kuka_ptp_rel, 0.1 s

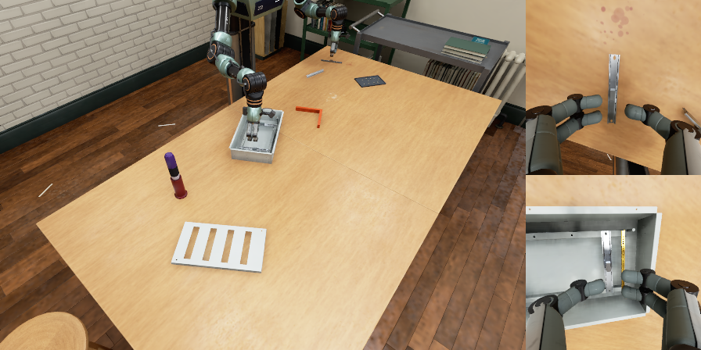R joints 30 41 63 29 -93 41, 534 -588 78, 8 -13 -99, 50 -85 15, 20, tips 0 -19 129, 12 18 131, -12 17 131. L joints -13 38 124 38 -104 135, 343 343 47, 0 0 -100, 40 -92 0, 27, tips 0 23 129, 12 -22 131, -12 -22 131. Torso joints 691. Base. Camera 1202 -1305 877, -45 52 -72, 76 65 -1

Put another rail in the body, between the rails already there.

L: PTP_REL {A1 -0.12, A2 -0.85, A3 -0.89, A4 -0.97, A5 0.54, A6 -0.95}
L: GRIP(27.1)
